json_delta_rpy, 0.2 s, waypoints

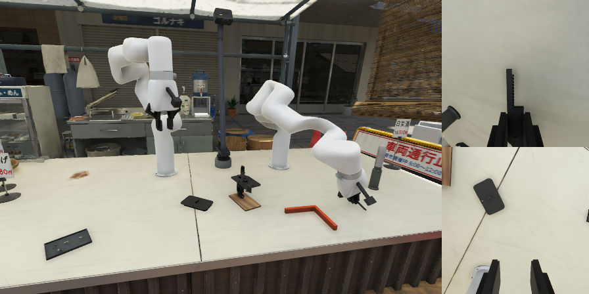R 400 -300 340, 0 0 -100, 50 -87 0, 33. L 525 434 50, -24 48 -84, -8 -88 -47, 16. Camera 1206 -245 491, -94 18 -29, 18 98 2

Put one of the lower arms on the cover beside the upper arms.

{"right": {"position": {"x": -0.1, "y": 0.0, "z": 0.1}}, "left": {"position": {"x": -0.2, "y": 1.0, "z": 22.0}, "rotation": {"roll": 0.0, "pitch": 0.1, "yaw": 0.0}, "grip": 0.00}}
